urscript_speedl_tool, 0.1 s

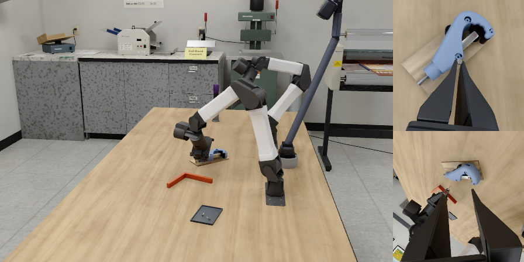R 161 481 1965, -46 78 -41, 76 59 28, 33. L 52 609 1726, 24 71 66, 94 -1 -33, 6. Camera 693, 0 30 95, 100 0 0

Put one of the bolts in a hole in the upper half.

speedl(in_tool([0.000, 0.000, 0.000, 0.00, 0.00, 0.00]), a=5) # right
rq_move(141) # right
speedl(in_tool([0.018, 0.010, 0.061, -0.07, 0.02, -0.31]), a=5) # left
rq_move(255) # left
